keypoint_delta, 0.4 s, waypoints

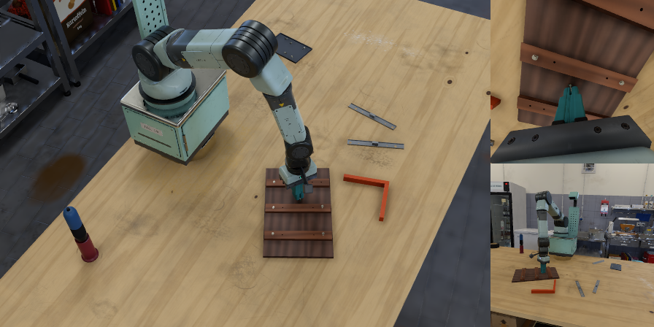R 63 1443 1083, 0 100 0, -91 0 -42, 2. Camera 1465, -5 77 64, 100 6 0

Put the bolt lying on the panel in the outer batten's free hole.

R499500500505500502497500498
